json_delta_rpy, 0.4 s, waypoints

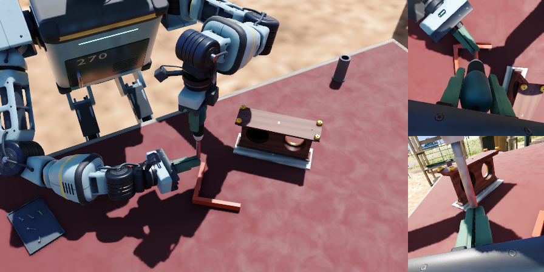R 539 91 857, -1 99 -15, 100 1 0, 2. L 539 102 1010, 0 0 -100, -65 76 0, 34. Base. Camera 1166 -194 1727, -60 30 -74, 44 90 0

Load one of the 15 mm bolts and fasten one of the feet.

{"right": {"position": {"x": 0.2, "y": 0.3, "z": 3.7}, "rotation": {"roll": 0.4, "pitch": -0.2, "yaw": 0.0}, "grip": 0.00}, "left": {"position": {"x": -0.6, "y": 1.4, "z": 4.0}, "rotation": {"roll": -0.2, "pitch": -0.4, "yaw": 0.0}, "grip": 0.00}, "base": {"forward": 0.2, "left": 0.2, "turn_left": 0.0}}
